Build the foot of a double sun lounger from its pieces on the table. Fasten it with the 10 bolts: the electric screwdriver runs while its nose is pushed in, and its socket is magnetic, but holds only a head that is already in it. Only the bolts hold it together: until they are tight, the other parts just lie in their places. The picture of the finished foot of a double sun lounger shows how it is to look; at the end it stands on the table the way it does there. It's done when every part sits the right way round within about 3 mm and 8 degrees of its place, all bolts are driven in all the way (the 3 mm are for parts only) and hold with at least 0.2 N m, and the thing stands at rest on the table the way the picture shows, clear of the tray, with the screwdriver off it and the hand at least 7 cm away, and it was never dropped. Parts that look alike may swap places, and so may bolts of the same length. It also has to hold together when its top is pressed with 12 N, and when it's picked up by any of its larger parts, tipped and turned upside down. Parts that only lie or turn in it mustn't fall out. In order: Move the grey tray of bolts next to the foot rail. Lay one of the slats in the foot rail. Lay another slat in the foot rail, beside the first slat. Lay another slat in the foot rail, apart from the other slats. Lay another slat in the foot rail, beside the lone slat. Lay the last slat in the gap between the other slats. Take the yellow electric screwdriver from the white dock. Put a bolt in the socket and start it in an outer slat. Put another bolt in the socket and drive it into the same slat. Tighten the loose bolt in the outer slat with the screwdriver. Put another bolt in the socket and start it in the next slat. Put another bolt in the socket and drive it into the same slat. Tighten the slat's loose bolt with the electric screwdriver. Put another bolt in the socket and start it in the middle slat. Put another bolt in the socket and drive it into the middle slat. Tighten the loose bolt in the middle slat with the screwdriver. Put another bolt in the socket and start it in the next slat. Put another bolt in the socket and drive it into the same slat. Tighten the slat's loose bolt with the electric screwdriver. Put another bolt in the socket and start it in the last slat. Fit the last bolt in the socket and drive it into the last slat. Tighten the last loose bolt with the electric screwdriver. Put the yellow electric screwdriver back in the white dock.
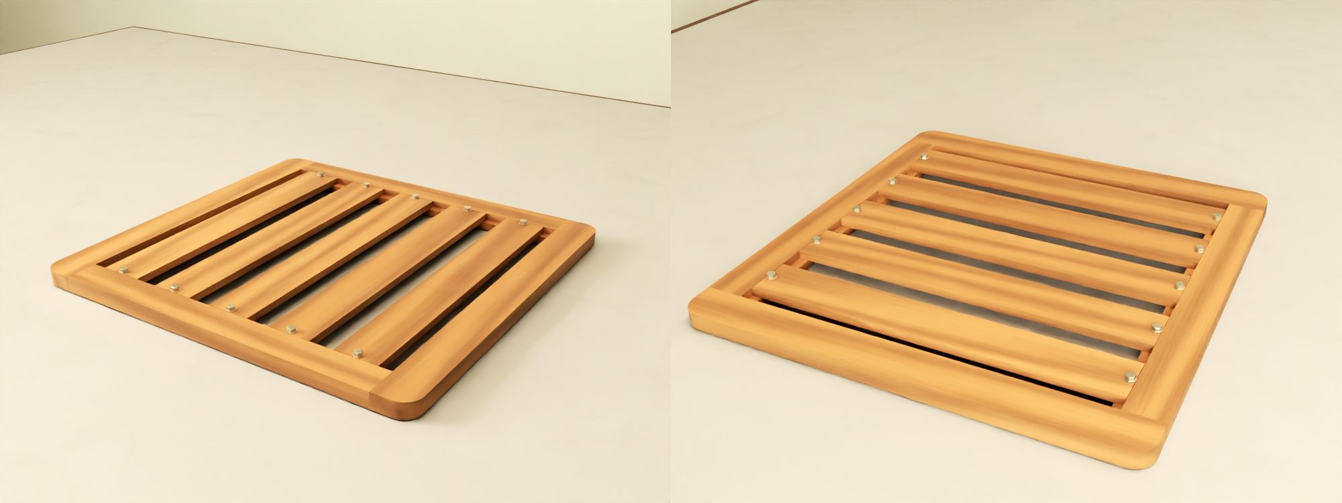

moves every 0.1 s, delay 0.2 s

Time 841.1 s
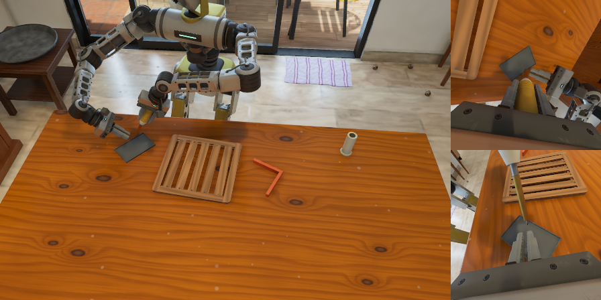C550 R398774501574567495497497400007e351731576 L421746497451587501413451496031e520690494

R496494516487481519529 L543501465499500492500
R497494516488480520500 L542501465500500492500
R497494515489478520500 L540500466500500491500
R497493515491477520500 L540501465499500491500
R498492515492477519500 L541500464499500491500
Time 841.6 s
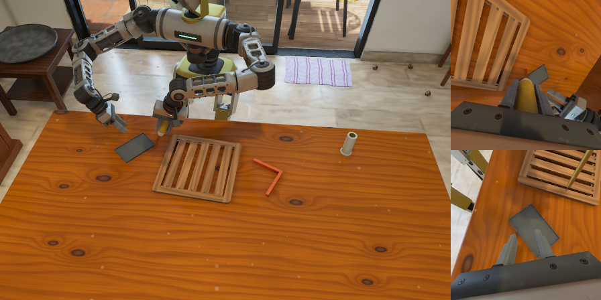C550 R395770509551586497531479407036e347724580 L442745480463593501407463497031e532689495

R498492516494477519500 L542501464499500491500e510496503
R496493517496476519500 L542501464499500491500
R496494515497477517500 L541500465499500491500
R497495513499480515500 L542500466499500491500
R498496510500486511500 L542500466499500491500
